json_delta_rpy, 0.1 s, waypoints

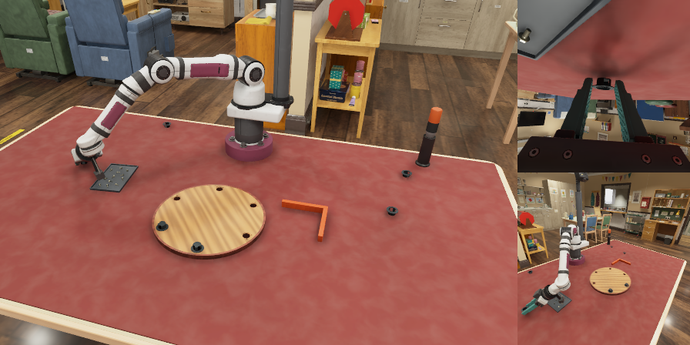R 263 -491 22, -50 -60 -62, 77 -64 0, 32. Camera 1225 368 724, -81 -22 -54, -27 96 1

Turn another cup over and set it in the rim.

{"arm": {"position": {"x": 18.3, "y": 19.3, "z": 36.1}, "rotation": {"roll": 6.7, "pitch": -6.0, "yaw": -0.7}, "grip": 0.38}}
